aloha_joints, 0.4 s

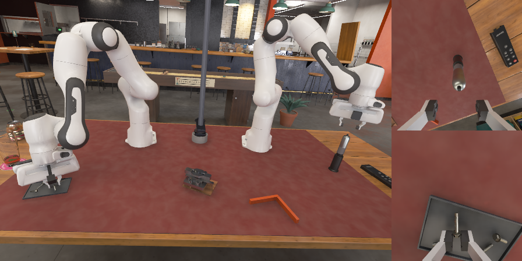R joints -36 28 6 136 17 14 -83, 490 -616 24, 10 7 -99, 58 -81 0, 11. L joints -52 -18 -6 150 -3 48 94, 273 708 257, -1 0 -100, 50 87 0, 55. Camera 1167 -93 597, -91 5 -41, 3 100 6
[-0.911, -0.317, -0.110, 2.621, -0.052, 0.836, 1.638, 0.68, -0.633, 0.489, 0.097, 2.377, 0.289, 0.237, -1.455, 0.13]

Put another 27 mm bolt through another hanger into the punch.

[-0.911, -0.317, -0.110, 2.622, -0.052, 0.836, 1.639, 0.68, -0.527, 0.317, 0.065, 2.505, 0.232, 0.287, -1.355, 0.08]
